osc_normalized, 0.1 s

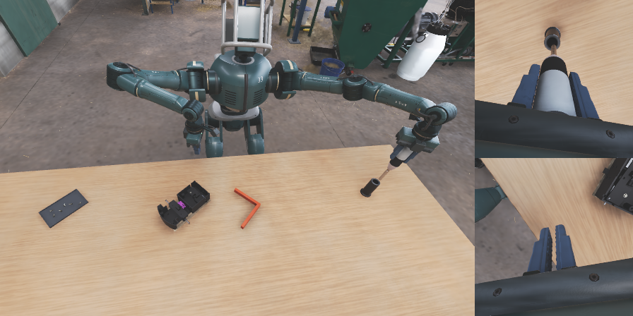R 341 -229 153, 0 1 -100, 97 -25 0, 7. L 547 531 255, 0 0 -100, 51 86 0, 37. Base. Camera 1003 -206 863, -64 15 -75, 15 99 6

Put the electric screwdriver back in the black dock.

[0.000, 0.000, 0.000, 0.000, 0.000, 0.000, 0.84, -0.009, -0.002, -0.050, 0.000, 0.000, 0.000, 0.98, 0.000, 0.000, 0.000]
